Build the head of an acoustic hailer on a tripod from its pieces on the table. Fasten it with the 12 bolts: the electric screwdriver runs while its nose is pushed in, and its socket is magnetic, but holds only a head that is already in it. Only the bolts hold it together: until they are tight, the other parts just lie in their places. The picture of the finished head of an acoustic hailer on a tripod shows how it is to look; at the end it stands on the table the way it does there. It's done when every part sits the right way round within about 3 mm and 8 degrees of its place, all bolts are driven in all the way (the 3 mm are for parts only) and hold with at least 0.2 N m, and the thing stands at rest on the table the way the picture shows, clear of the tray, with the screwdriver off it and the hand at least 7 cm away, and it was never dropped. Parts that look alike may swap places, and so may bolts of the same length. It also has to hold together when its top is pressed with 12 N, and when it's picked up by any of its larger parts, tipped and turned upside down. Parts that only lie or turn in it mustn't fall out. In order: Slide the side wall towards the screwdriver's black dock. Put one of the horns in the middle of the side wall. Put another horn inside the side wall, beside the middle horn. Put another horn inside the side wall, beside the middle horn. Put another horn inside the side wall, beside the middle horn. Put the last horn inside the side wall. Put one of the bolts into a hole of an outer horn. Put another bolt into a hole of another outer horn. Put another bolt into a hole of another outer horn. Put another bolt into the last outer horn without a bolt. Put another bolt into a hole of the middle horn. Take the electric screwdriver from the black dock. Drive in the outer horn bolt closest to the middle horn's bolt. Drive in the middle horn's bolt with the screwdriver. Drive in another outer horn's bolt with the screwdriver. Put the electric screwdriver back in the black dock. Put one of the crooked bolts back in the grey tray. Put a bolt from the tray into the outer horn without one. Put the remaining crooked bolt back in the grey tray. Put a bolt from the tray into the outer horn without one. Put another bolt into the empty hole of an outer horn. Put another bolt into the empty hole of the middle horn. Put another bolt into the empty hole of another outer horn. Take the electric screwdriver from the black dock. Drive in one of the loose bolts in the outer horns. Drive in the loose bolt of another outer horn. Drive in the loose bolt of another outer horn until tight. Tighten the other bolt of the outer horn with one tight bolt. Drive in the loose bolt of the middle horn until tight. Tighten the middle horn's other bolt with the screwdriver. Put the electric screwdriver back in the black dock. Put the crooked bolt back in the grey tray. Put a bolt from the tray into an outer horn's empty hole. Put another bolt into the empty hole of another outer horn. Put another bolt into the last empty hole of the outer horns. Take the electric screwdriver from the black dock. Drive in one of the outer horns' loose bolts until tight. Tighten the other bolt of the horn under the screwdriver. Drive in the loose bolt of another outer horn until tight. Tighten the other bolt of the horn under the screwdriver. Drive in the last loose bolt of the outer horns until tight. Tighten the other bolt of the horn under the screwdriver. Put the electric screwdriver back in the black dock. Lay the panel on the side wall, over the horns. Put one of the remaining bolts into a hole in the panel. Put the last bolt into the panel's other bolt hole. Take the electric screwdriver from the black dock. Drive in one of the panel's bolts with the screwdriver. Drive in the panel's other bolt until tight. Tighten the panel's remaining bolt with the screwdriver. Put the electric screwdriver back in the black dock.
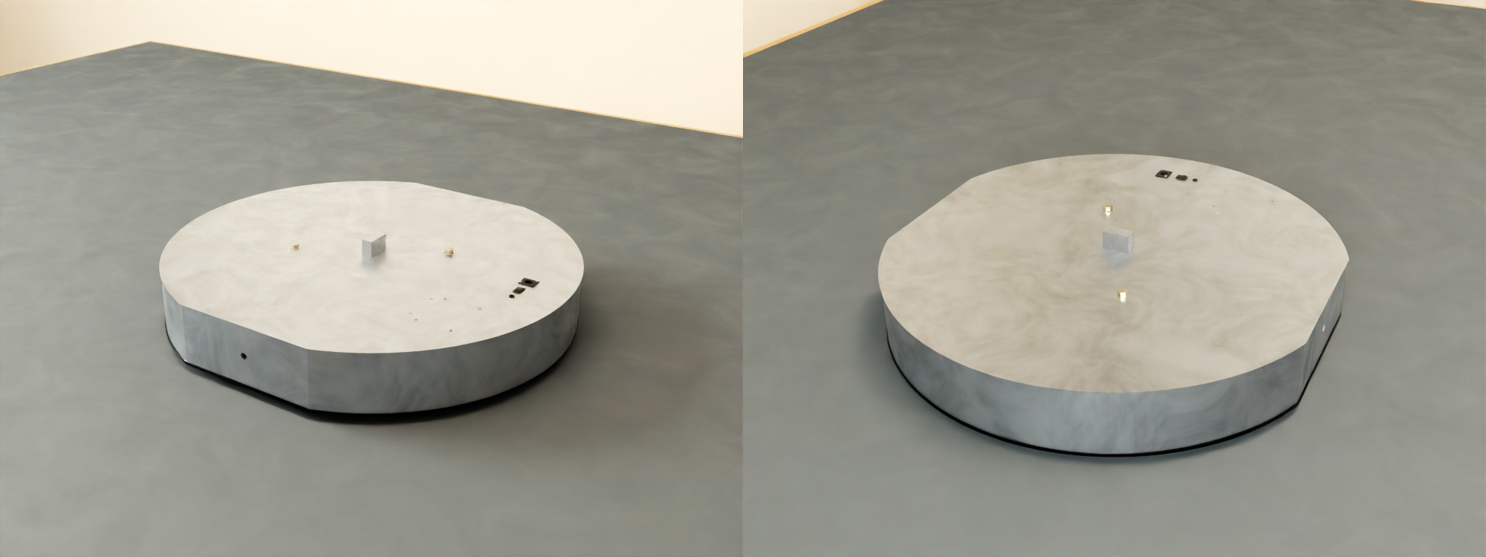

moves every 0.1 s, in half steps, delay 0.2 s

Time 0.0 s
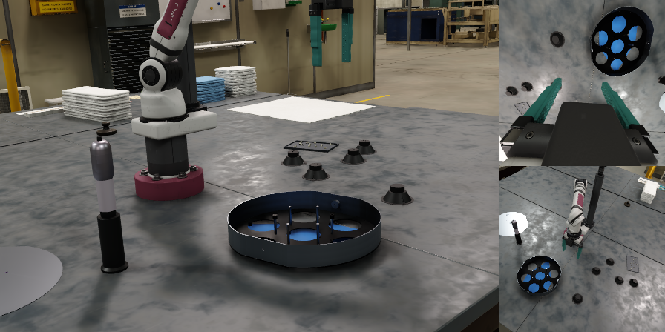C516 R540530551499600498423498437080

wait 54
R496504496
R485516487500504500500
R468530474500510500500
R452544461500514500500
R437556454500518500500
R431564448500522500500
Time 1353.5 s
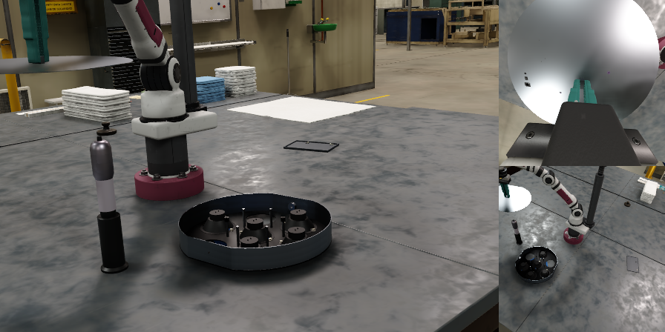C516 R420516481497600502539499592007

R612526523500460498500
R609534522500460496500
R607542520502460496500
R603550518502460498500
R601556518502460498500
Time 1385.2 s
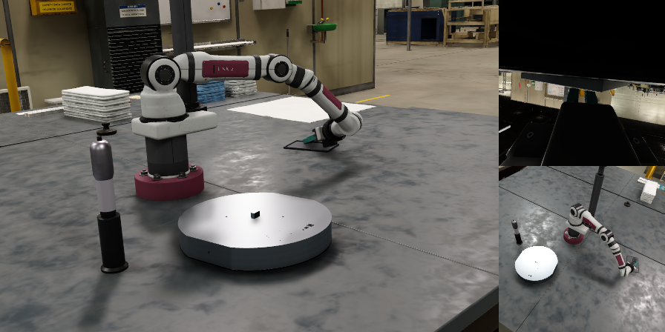C516 R542604696459538583410497457010

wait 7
R498504500500500500497
hold
R500504500498500500497
R500504498498500500497
hold
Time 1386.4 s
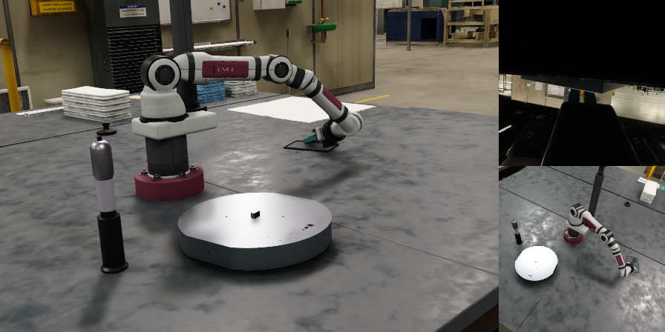C516 R542604696459538583410496457006

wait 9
R500500500
R500482498498500498500
R500462492498502496500
R498450466496502492500
R494452434491502486500
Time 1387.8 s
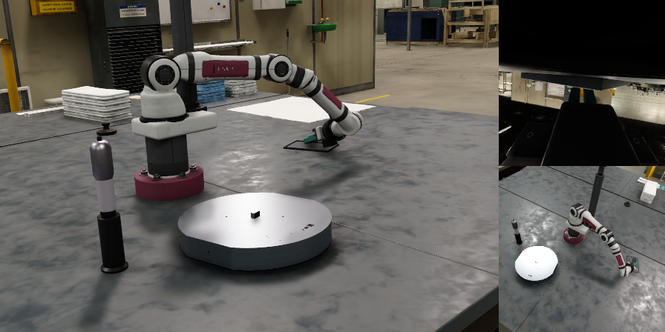C516 R542602696460539583409496458006

R493462408489502483500
R490476396487502483500
R490488392487502483500
R487496391485500483500
R487500387485500481500
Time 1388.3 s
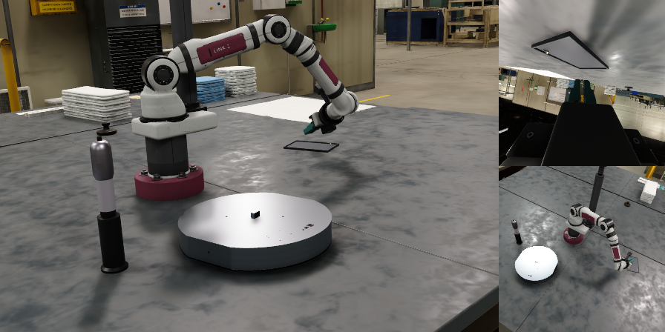C516 R540592676469550581408505462006

R489500384485500481500
R491500384483502481500
R491498386481502481500
R489500388481502481500
R487500391479500481500
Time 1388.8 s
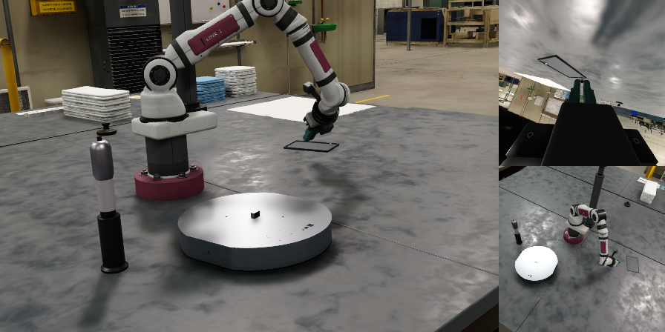C516 R537592647482564575409517463006

R487500389479500481500
R487500387479500481500
R487502385477500481500
R485500385475500481500
R485498385475500481500
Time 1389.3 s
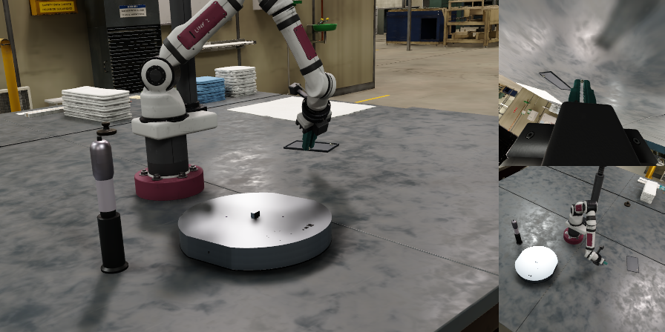C516 R534591619496577563412526462006

R485498385475500483500
R485500383475500485500
R485500383473500488500
R483500381471500488500
R481498383471500490500
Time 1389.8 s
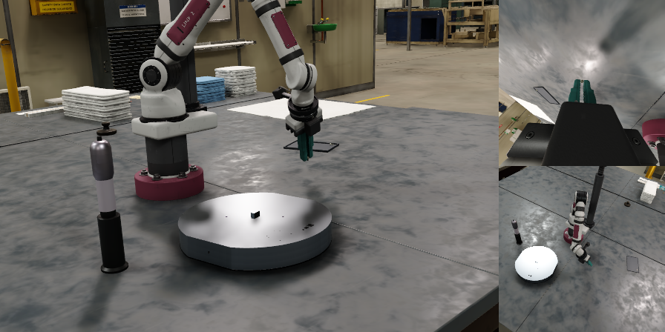C516 R529591590509588547416532457006

R479498383471500492500
R477498383472500494500
R477498381470500496500
R477496383470500498500
R475494383470500502500
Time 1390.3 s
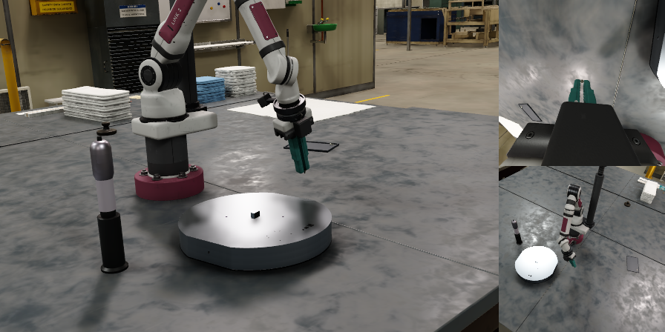C516 R524590561518595526418529450006

R473492383472500504500
R471494384472500508500
R471496384475500510500
R473496387479500511500
R474496393481500511500
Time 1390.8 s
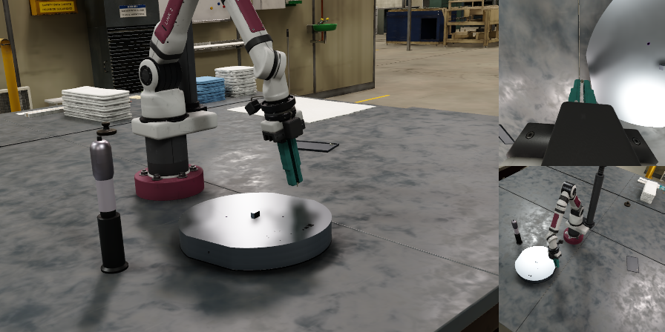C516 R517589532516599504418515444006

R476496407483500511500
R477496423486500509500
R483496443490500507500
R490498461492500506500
R495500478
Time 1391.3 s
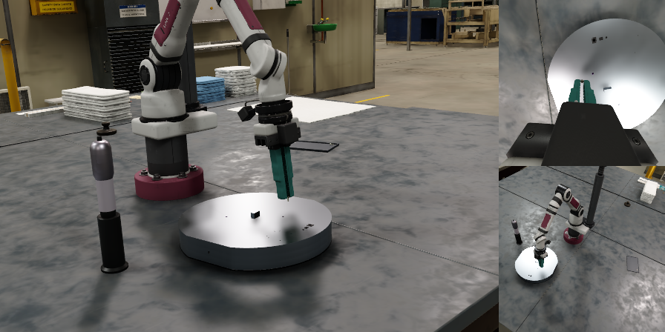C516 R511588509508599492418502443006

hold
hold
hold
hold
hold
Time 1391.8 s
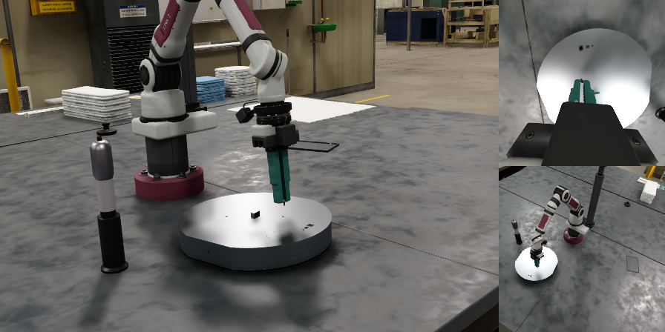C516 R510588505505599489418498443006

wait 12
R500512502
R496528506
R494534508
R496522506
hold
hold
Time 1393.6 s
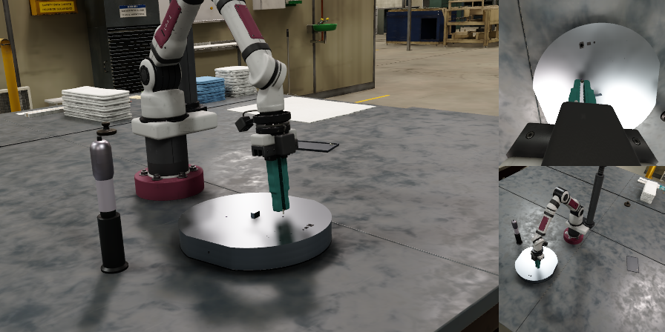C516 R509593507505599489418498443006

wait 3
R500502500
R500504500
R500504500
hold
R500502500
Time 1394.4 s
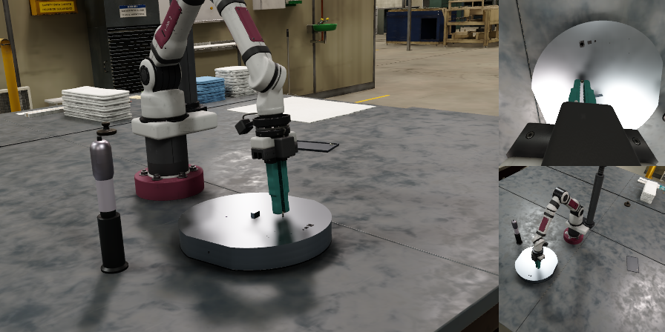C516 R509594507505599489418498443006

R500504500
R500504500
hold
R500502500
R500504500
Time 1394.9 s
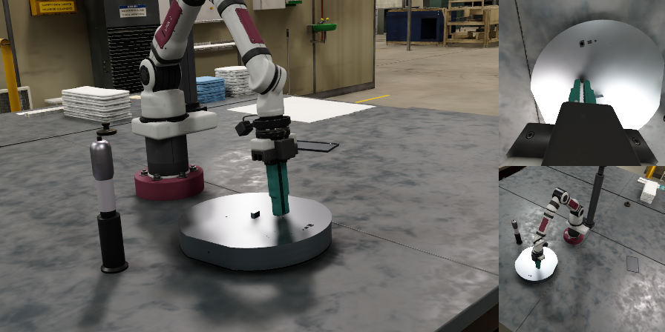C516 R509595507505599489418498443006

R500506500
hold
hold
hold
hold
hold
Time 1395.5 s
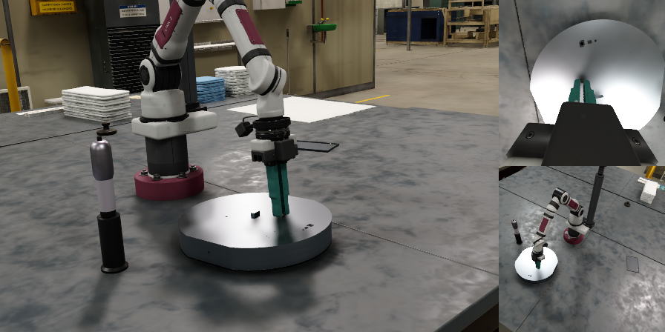C516 R509595507505599489418498443006

hold
hold
R502506500
hold
hold
R502504500
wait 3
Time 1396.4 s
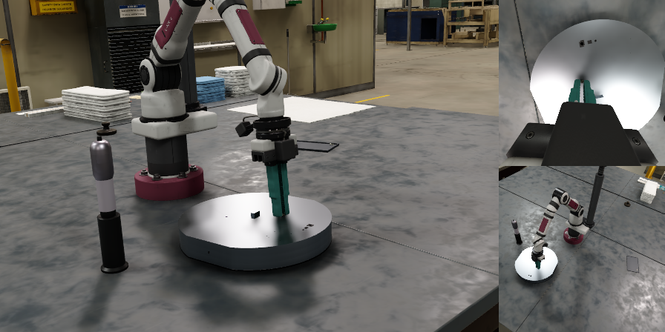C516 R509595507505599489418498443006

R500506502
hold
R500504502
hold
hold
R500506502
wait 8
R500504500
R500502500
hold
hold
hold
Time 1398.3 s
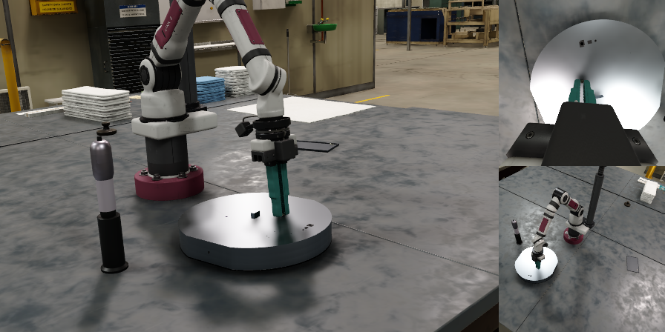C516 R509595507505599489418498443006

hold
hold
hold
hold
R500502500500500500506
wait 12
R502486500
R504468498
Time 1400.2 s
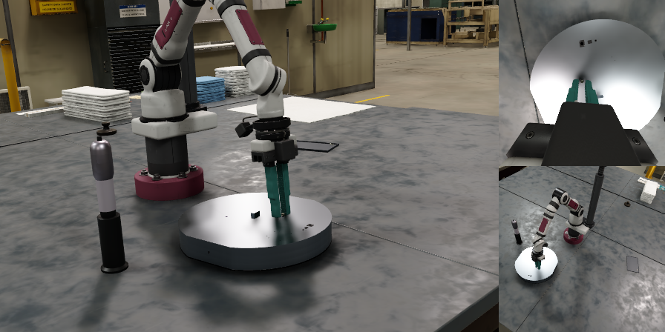C516 R509595507505599489418498443012

R506462496
R504470494
R502482496
hold
hold
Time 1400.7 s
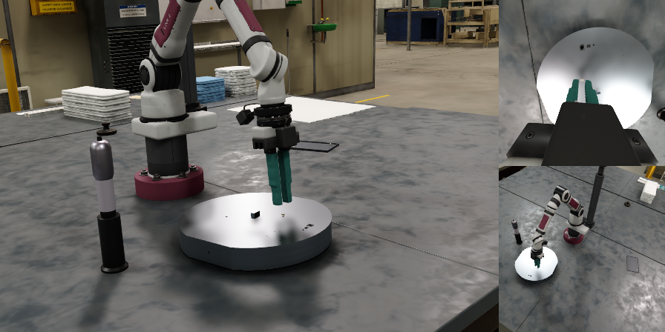C516 R510588506505599489418498443012

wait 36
R500500502
R505500516500492500500
R510500535500484500500
R518502561500474500500
R525502583500464502500
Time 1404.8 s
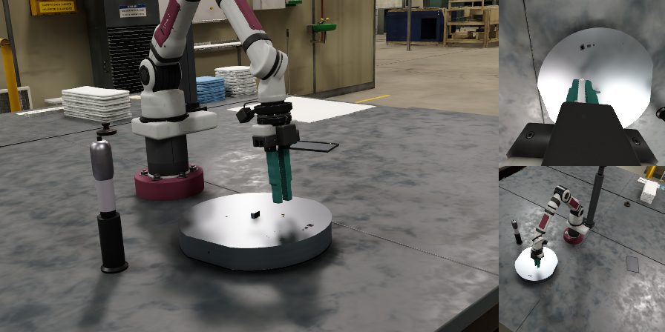C516 R511588508506599489420498440012

R528502599498454502500
R526502607498448502500
R526502607500446500500
R528502607500444502500
R530502608500442502500
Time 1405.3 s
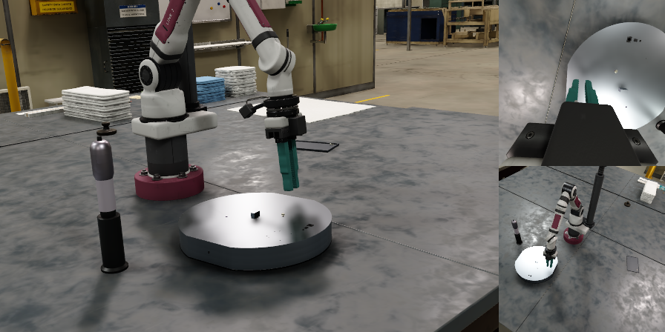C516 R516589531508599489447495415012

R533502610500440500500
R529502611500440500500
R527502611500438500500
R529504611500436502500
R531504612500436500500
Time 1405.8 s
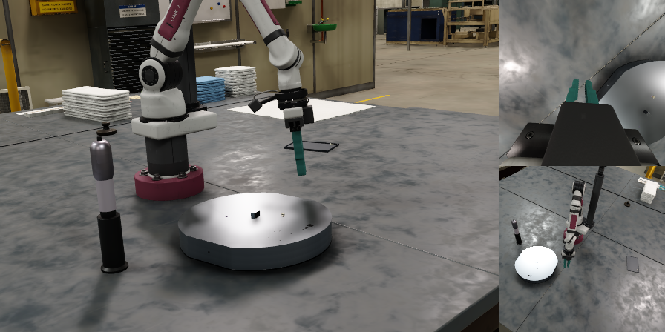C516 R523589558512599492496492400012

R531504610500436500500
R528504609500434500500
R527504611500432500500
R525504613500432498500
R525504613500434498500
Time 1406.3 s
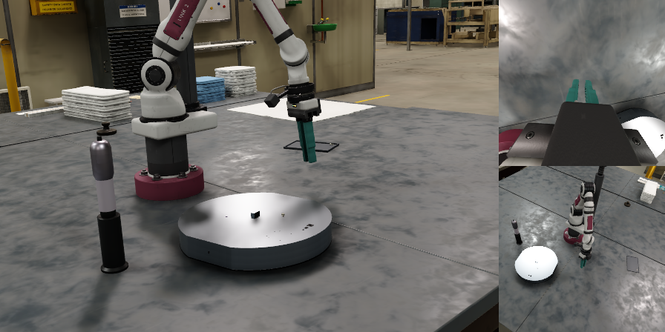C516 R530590585514599496550490414012

R525506611500434498500
R525506611500434498500
R527504611500434498500
R531502610500434498500
R531502610500434498500
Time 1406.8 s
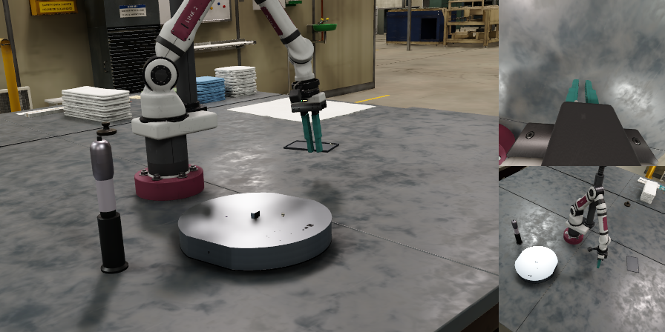C516 R537591612515599501589487457012

R529502611500434498500
R531502612500436498500
R531502612500438498500
R529504611500438496500
R526506609502440496500
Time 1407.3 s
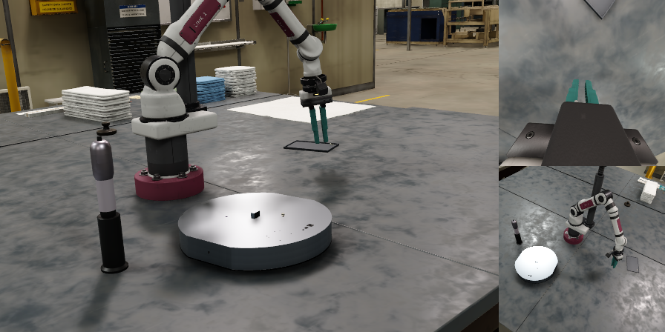C516 R545592639513599507598486512012

R527506611502442496500
R529506611502444496500
R528508609502446496500
R526516601502450496500
R523524589502456496500
